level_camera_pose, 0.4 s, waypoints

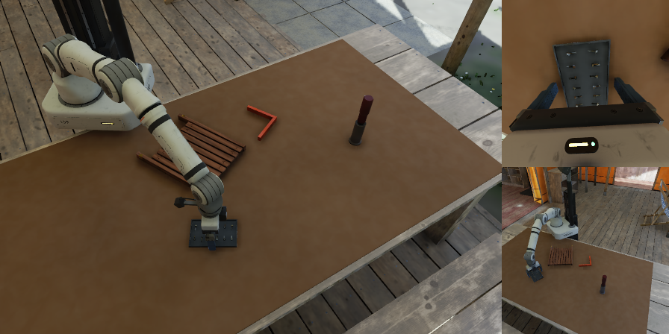R -111 1064 596, 0 100 1, -1 -1 100, 110. Base. Camera 1849, 0 78 62, 100 -1 0
R472766399500600501499499600110 B500500500

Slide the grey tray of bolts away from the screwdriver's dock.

R472770399500600501499499600110
